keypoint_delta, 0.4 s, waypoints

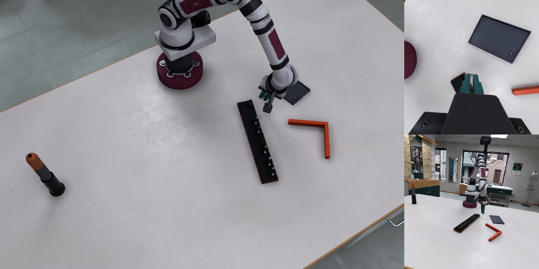R 197 1121 811, -11 92 37, 89 26 -38, 6. Camera 1184, -1 86 51, 100 1 0

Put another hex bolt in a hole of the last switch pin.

R422501490578505497567494492
